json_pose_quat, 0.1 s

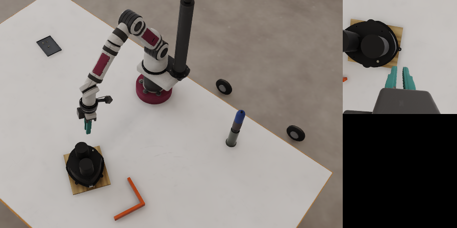R 411 -8 138, 13 -3 -99, -46 -89 -3, 11. Camera 989 764 1655, -47 -31 -83, -63 78 6
{"arm": {"position": [0.411, -0.008, 0.138], "rotation": [0.001, 0.969, -0.238, 0.070], "gripper": 0.011}}

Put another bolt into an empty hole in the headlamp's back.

{"arm": {"position": [0.387, -0.057, 0.151], "rotation": [-0.004, 0.981, -0.192, 0.016]}}
